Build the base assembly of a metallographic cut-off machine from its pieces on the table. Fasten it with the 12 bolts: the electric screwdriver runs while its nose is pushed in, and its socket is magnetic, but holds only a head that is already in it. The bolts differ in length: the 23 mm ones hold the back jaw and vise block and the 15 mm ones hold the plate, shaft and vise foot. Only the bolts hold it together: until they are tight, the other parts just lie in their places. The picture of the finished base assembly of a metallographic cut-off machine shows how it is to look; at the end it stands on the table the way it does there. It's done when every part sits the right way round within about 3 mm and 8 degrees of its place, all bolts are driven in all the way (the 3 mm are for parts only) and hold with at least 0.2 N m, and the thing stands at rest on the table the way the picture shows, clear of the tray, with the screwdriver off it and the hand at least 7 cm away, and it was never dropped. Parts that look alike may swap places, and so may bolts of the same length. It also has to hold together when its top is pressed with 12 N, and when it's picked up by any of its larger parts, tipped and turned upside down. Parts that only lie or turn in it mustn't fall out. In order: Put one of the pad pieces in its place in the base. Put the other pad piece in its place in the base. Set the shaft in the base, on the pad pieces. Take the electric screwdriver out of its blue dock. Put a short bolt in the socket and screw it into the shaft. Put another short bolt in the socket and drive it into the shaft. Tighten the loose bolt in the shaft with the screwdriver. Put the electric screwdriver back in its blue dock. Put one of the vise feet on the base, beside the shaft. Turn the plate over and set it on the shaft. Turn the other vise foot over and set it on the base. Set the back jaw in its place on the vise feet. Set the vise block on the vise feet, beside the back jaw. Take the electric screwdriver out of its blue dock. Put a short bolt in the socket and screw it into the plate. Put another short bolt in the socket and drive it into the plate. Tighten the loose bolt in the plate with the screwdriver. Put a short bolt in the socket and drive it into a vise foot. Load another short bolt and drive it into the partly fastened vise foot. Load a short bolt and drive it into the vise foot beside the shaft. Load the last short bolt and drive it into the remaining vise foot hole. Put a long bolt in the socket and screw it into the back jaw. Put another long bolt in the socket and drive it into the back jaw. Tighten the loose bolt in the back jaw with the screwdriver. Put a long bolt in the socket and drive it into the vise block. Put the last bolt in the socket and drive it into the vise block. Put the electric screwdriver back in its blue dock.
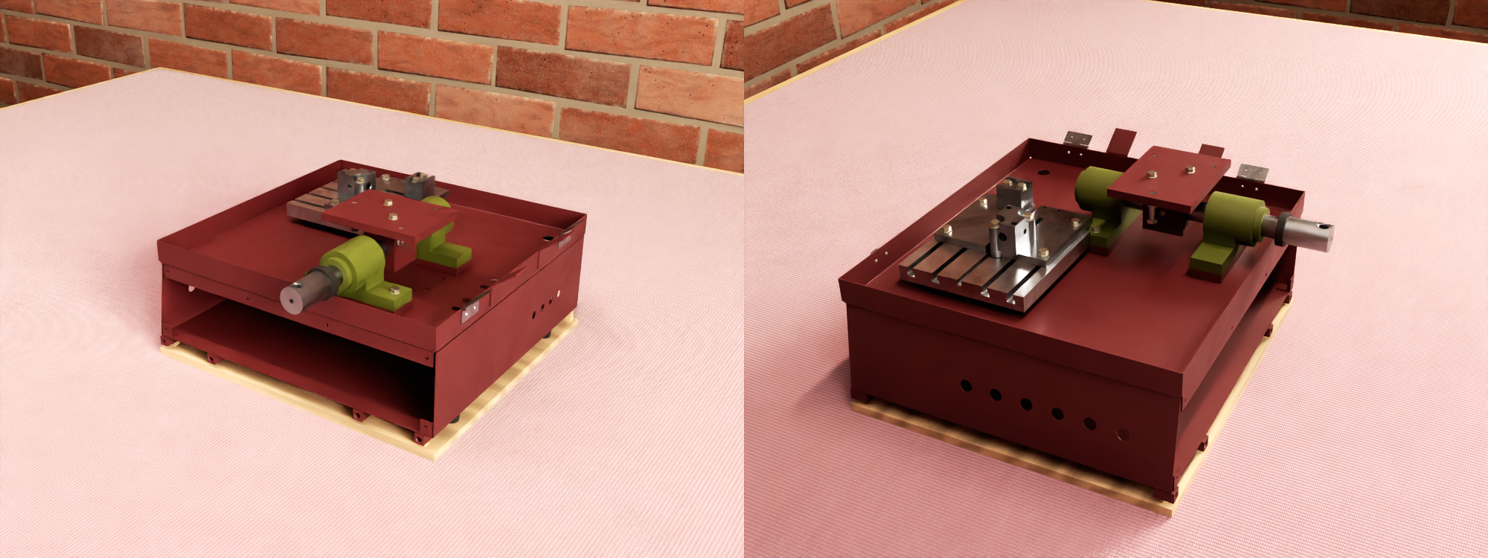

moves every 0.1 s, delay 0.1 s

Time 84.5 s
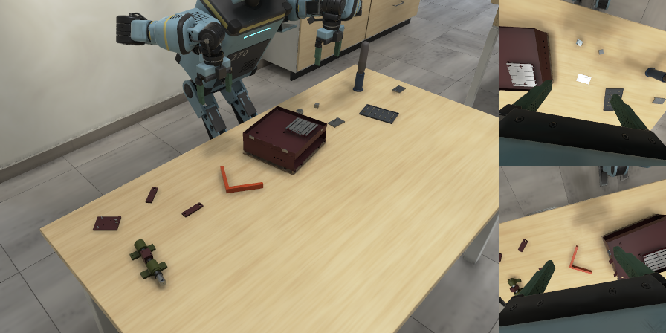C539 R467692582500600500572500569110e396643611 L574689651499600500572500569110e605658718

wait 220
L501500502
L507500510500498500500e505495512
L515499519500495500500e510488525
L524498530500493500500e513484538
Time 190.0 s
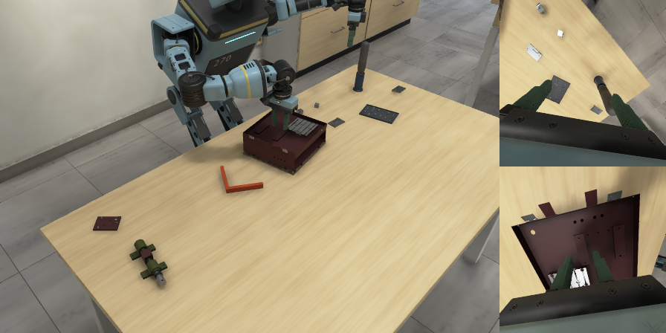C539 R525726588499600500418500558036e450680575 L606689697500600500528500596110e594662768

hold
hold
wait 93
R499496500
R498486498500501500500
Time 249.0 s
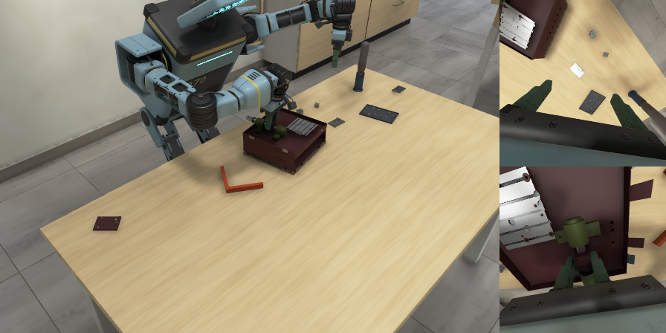C539 R517730595491599507441500419029e460683547 L582689649500600500528500596110e571663720

R502477499500500500510
R501479499
R501485499
R501493499
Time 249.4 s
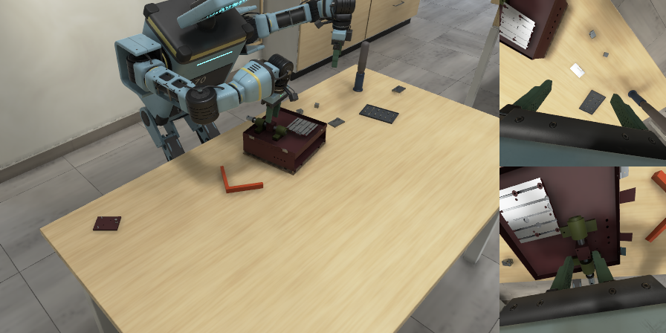C539 R518721595491599507441500419039e460678547 L582689649500600500528500596110e571663720

R501497499
hold
hold
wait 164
R499497500 L500497500e501504498
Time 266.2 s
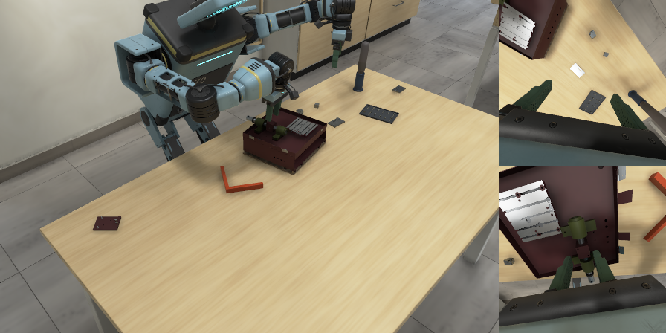C539 R518720595490599507441500419039e461677547 L582689649500600500528500596110e571663720

R499490499e500503502 L500489500
R500481499e500500506 L500481500e502497494
R501474500499500499500 L499473500499500499500e501488496
R500472500e498485509 L499473501e498478499
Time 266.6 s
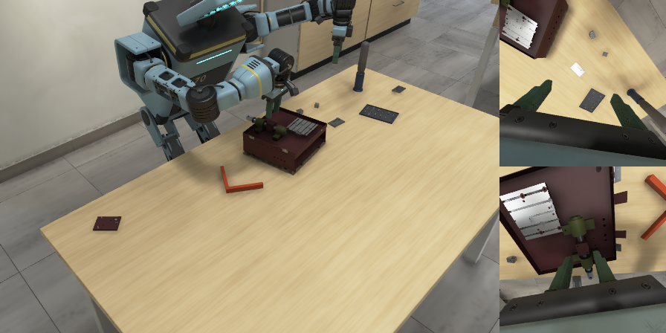C539 R518715594491599507441500419039e461677548 L582684649500600500528500596110e571662718

R500468500e497483511 L500468501e497469501
R500469500e496479512 L500469500e496468500
R500472500e494477512 L500472500e496471500
R499479500e493483513 L500479500e496477500
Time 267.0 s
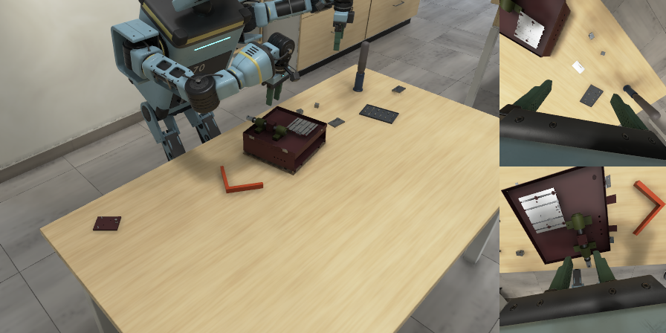C539 R518701594491599507441500419039e460669551 L582670650500600499528501596110e570650718

R500488501e493491513 L501488500
R500498501501500501500e495500512 L501497499501500501500e498494499
L500502499
R500503499
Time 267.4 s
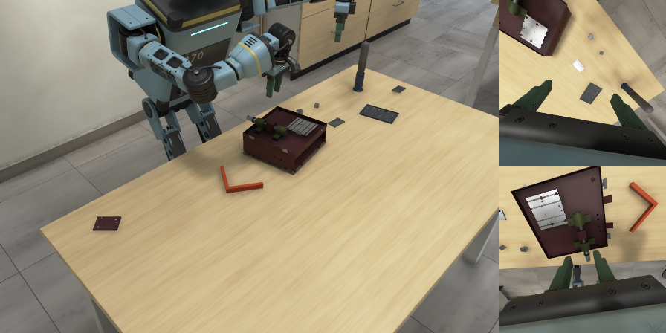C539 R518695595491599507441500419039e459665555 L582664650500600500528500596110e569642718

hold
hold
hold
hold
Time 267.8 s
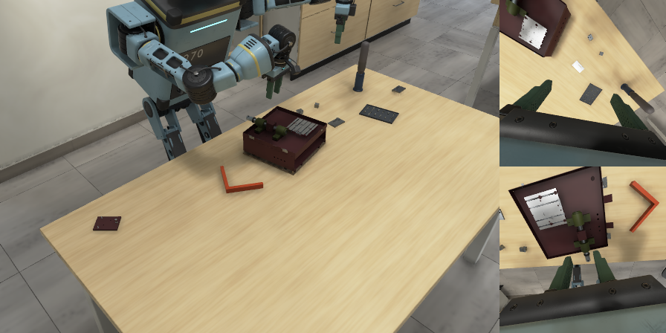C539 R518696594490599507441500419039e458665556 L582665649499600500528500596110e569643718

hold
hold
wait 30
R500496500500501500504
R500485499500504500500e501486498
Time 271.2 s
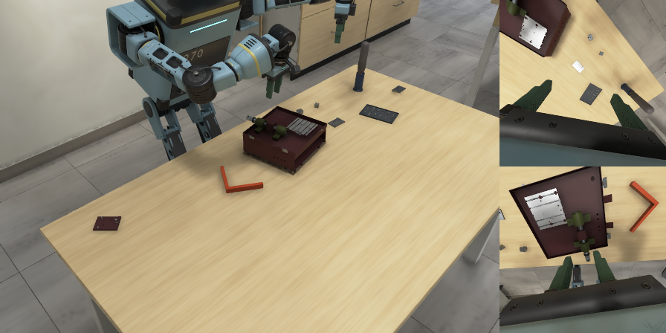C539 R518696594490599507441500419039e458665556 L582665649499600500528500596110e569643718

R501478498499511500505e500473495
R500482496497526501500e496464491
R499491495495539502504e493459489
R499496494495545502500e492465491
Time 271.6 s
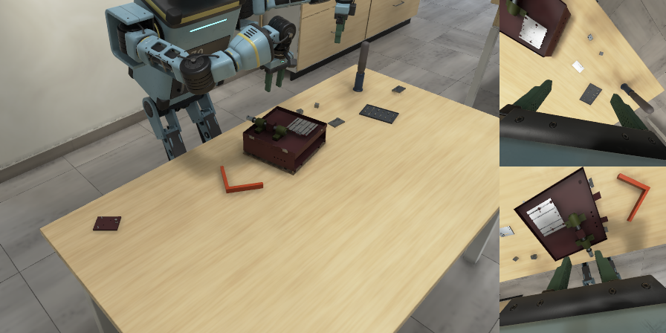C539 R518689593491599507421497438048e458655553 L582665649499600500528500596110e569643718

R499499494496546501504
R500499494496546501500
R500501494496547502504e496496496
R500500495496547501500 L501500500
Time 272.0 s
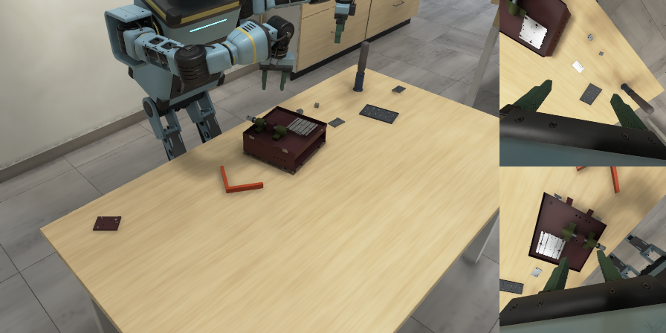C539 R518688590493600505400493503056e455646550 L582665649499600500528500596110e569643718

R499500495496547501504
R499500495496546501500
R499501495496546501504e497495498
R500500495497547501500
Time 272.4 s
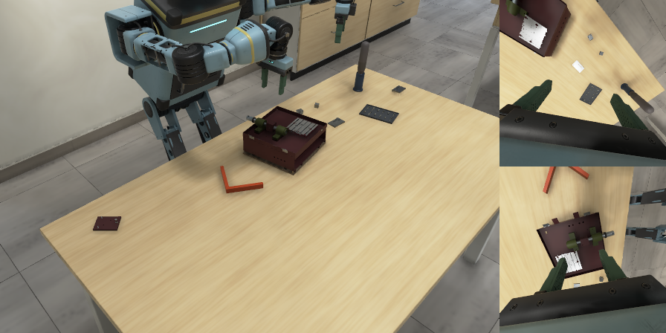C539 R517688588495600504426494567064e454645549 L582665649499600500528500596110e569643718

R500499495497546501504
R500500494497545501500e497495498
R500500494497540501500
R499500496498531500500
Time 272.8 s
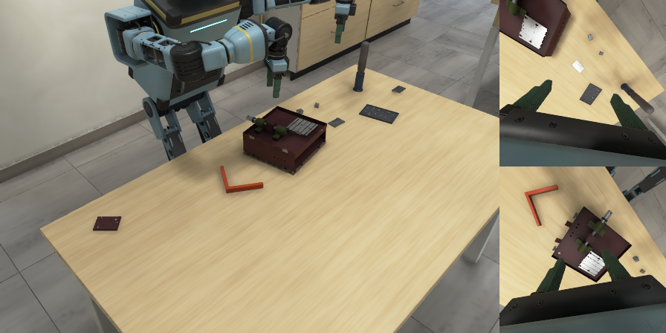C539 R517688586496600502485497599068e452643548 L582665649499600500528500596110e569643718

R499501498499520500500
R500500499500510500500
R500500500500503500505
hold
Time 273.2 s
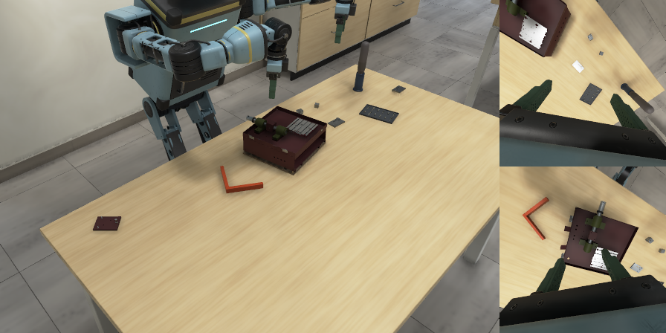C539 R517688585496600502511498599068e452642547 L582665649499600500528500596110e569643718

hold
R500500500500500500497
hold
hold
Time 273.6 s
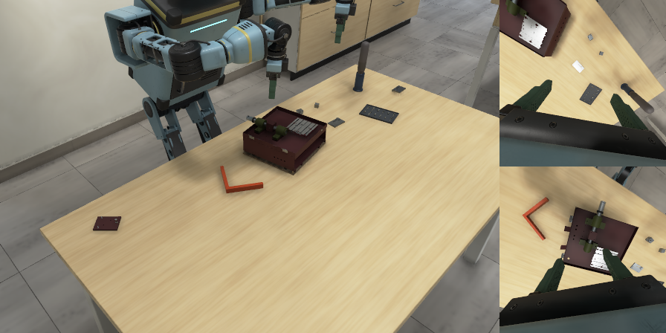C539 R517688585496600502511499599070e452642547 L582665649499600500528500596110e569643718

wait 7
B500501500
B500503500
B499505500
B499507500
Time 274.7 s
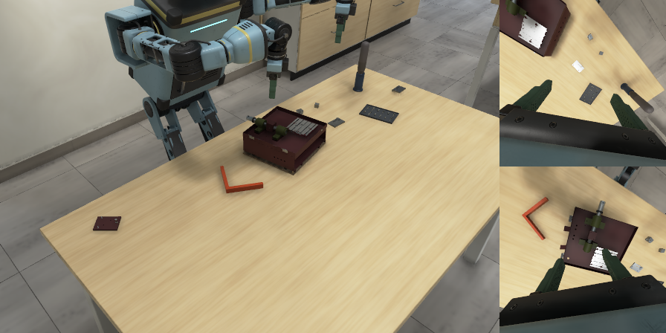C539 R517688585496600502511498599070e452642548 L583665650499600500528500596110e570643718

B499510500
B499512500
B498513500
B498515500
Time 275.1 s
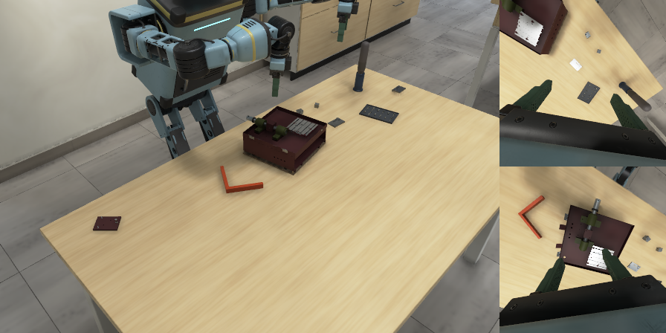C539 R520688589496600502511498599070e454642551 L586665653499600500528500596110e572643721

B498517500
B498519500
B497520500
B497522500
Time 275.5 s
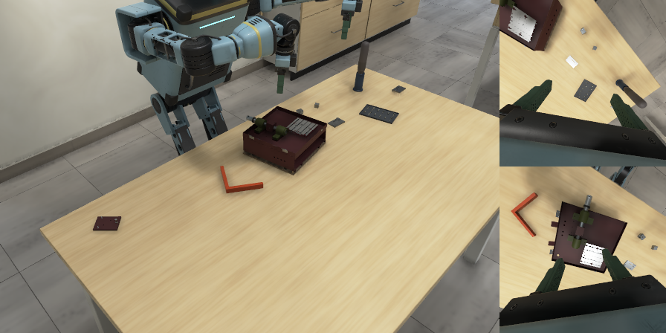C539 R525688595496600502511498599070e459642557 L591665659499600500528500596110e577643727

B497524500
B497526500
B497527500
B497529501
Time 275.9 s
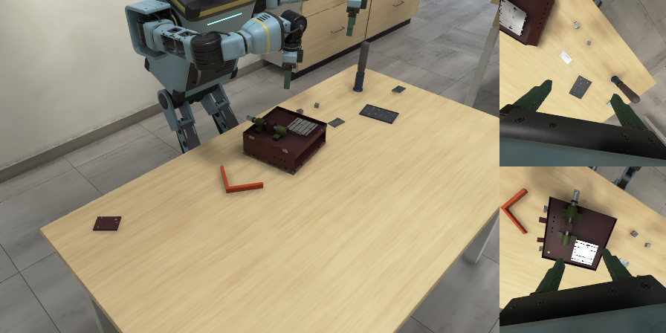C539 R532688603496600502511498599070e465642565 L597665668499600500528500596110e583643735

B496530501
B496531500
B496533500
B496534500
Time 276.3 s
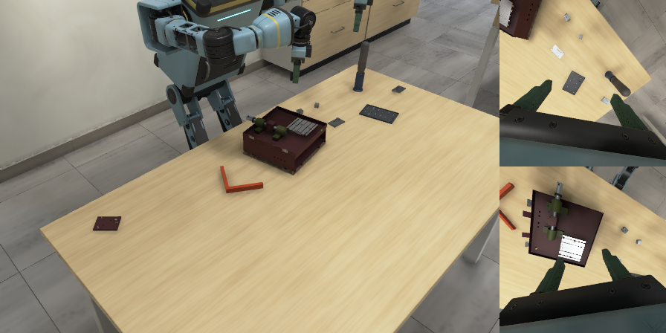C539 R540688614496600502511499599070e474642575 L606665678499600500528500596110e591643745

B496535500
B496536500
B495537500
B495538500
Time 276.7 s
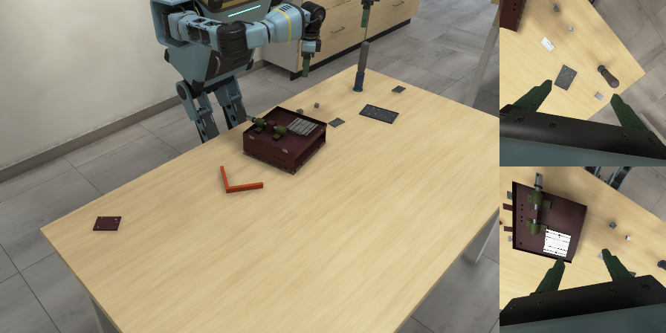C539 R550688626496600502511498599070e484642587 L616665690499600500528500596110e601643757

B495538500
B495539500
B495540501
B496540501
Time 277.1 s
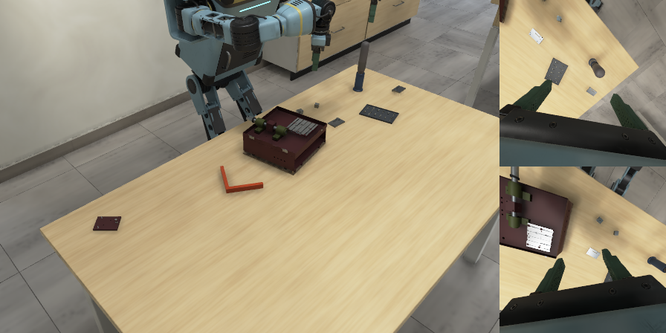C539 R561688639496600502511498599070e494642600 L626665704499600500528500596110e612643770

B496540500
B495541500
B495541500
R500500501 B495540500
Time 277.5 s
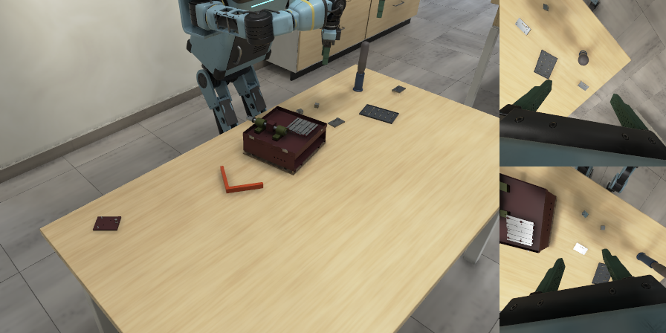C539 R572688653496600502510498599070e506642614 L638665717499600500528500596110e623643784

B495540500
B495540500
B495541500
B495540500
